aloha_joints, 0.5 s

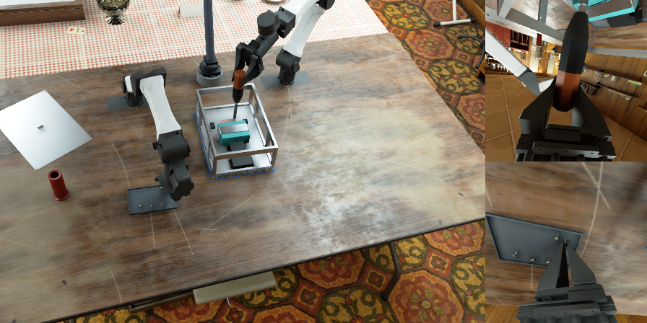R joints 6 49 58 73 91 -14, 488 -266 777, 0 -1 -100, -35 93 -1, 6. L joints 56 -36 138 8 91 1, 250 26 966, 55 -77 -33, 81 58 -1, 34. Camera 1401 -410 2071, -58 25 -78, 29 95 9
[0.975, -0.629, 2.402, 0.132, 1.595, 0.019, 0.45, 0.110, 0.860, 1.014, 1.267, 1.582, -0.253, 0.08]

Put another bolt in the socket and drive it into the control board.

[0.975, -0.634, 2.410, 0.125, 1.595, 0.019, 0.32, 0.110, 0.860, 1.014, 1.267, 1.582, -0.253, 0.04]
